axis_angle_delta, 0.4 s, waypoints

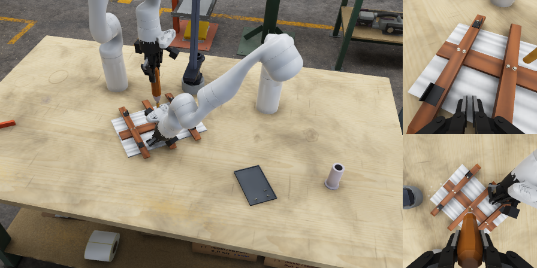R 262 -74 251, 0 1 -100, 99 -12 0, 30. L 369 -56 33, -31 -48 -82, -87 50 4, 8. Camera 1254 307 1014, -69 -15 -71, -21 98 0

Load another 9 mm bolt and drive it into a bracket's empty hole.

right position: 0.0 0.0 0.1; rotation: -0.03 -1.00 0.08 0.5; gripper: 0.0
left position: 0.1 0.2 -0.4; rotation: 0.78 -0.04 0.63 0.6; gripper: 0.9
